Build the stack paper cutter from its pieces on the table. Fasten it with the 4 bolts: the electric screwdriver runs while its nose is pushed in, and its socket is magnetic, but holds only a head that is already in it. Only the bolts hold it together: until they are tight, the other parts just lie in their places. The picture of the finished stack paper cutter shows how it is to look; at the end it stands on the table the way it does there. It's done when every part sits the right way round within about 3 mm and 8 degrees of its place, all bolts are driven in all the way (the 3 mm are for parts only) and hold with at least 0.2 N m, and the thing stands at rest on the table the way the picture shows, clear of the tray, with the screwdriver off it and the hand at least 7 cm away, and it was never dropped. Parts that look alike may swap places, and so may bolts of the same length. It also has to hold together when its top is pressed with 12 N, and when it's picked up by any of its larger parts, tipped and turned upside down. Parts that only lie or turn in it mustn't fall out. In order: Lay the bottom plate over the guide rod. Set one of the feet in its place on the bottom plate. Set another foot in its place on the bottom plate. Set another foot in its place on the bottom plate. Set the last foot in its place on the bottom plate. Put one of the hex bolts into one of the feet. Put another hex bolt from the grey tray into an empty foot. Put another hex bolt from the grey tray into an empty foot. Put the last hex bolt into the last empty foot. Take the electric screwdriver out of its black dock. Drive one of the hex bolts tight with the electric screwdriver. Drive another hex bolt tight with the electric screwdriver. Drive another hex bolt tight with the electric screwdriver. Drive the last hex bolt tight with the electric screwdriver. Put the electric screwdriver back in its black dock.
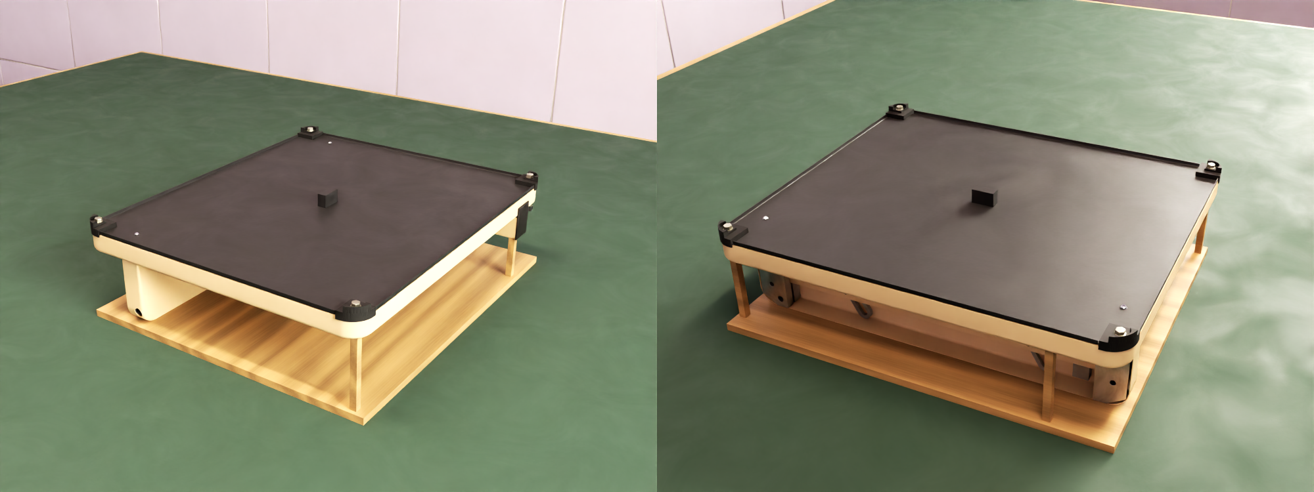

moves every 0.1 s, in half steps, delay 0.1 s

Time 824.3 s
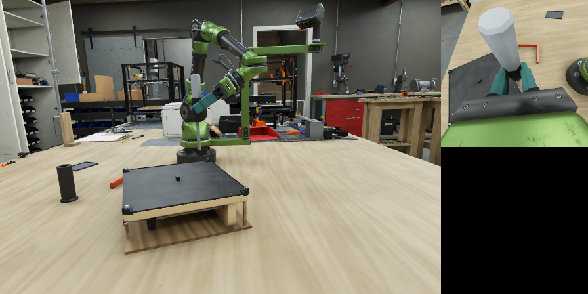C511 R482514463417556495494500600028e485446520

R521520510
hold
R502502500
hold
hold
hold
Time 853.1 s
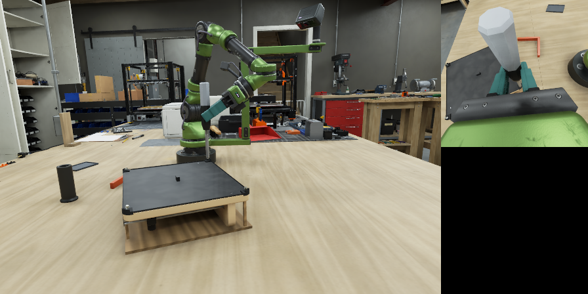C511 R486520460417556495494500600028e490449514

hold
hold
hold
hold
hold
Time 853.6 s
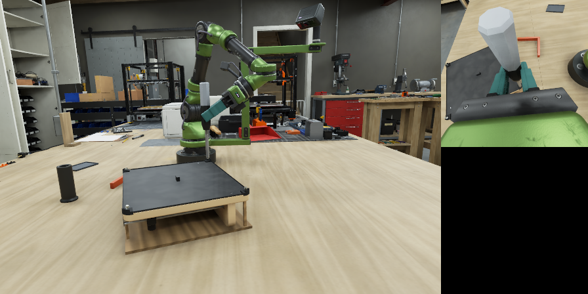C511 R486520460417556495494500600028e490449514

hold
hold
hold
hold
hold
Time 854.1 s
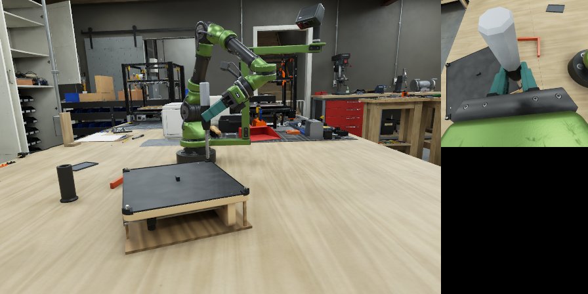C511 R486520460417556495494500600028e490449514

hold
hold
hold
hold
hold
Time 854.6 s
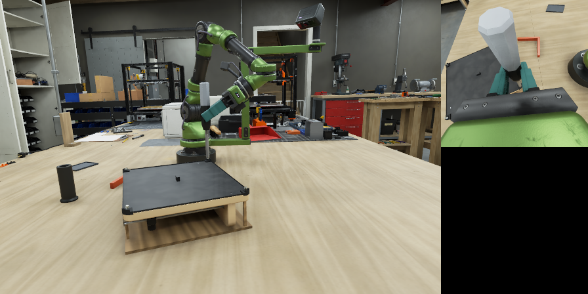C511 R486520460417556495494500600028e490449514

hold
hold
hold
hold
hold
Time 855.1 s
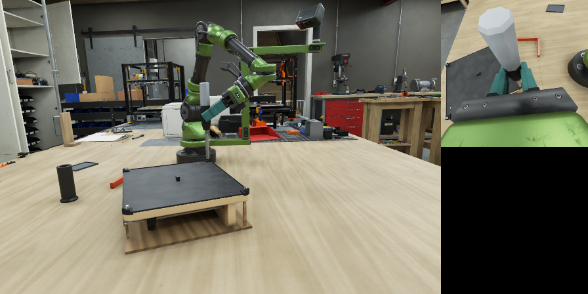C511 R486520460417556495494500600028e490449514

hold
hold
hold
hold
hold
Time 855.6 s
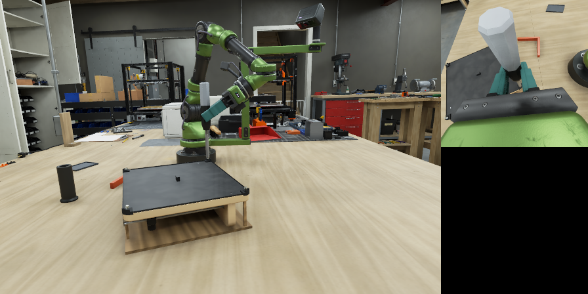C511 R486520460417556495494500600028e490449514

hold
hold
hold
hold
hold
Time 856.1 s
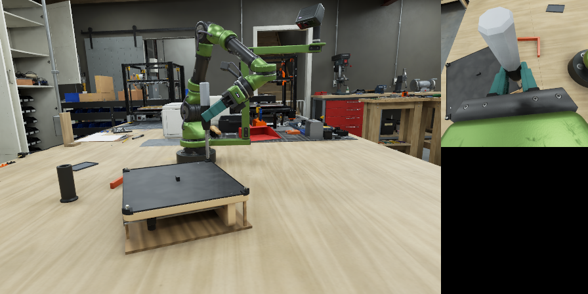C511 R486520460417556495494500600028e490449514

hold
hold
hold
hold
hold
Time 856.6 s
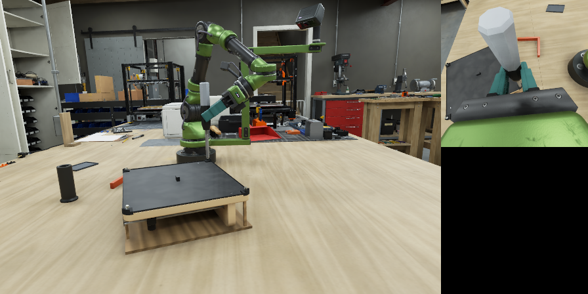C511 R486520460417556495494500600028e490449514

hold
hold
hold
R500500500
R500494500
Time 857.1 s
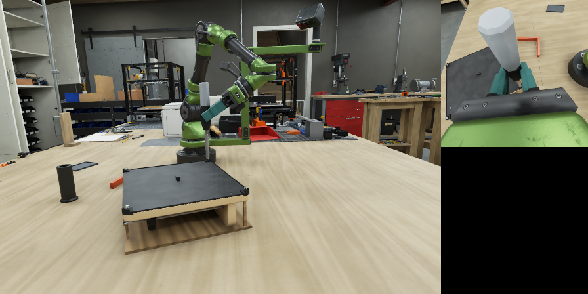C511 R486520460417556495494500600028e490449514

R498492502
hold
R500498500
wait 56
R500496500
R500492500
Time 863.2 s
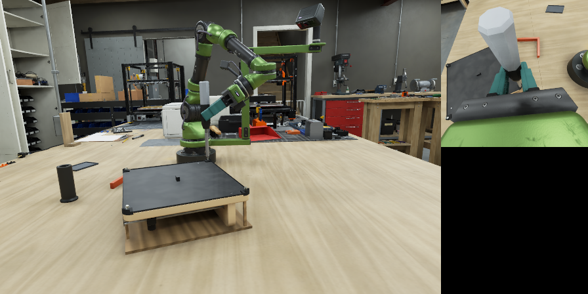C511 R486519460417556496495500600028e490449515

R500490502
R502492508
R503494514
R504498518
R504500518
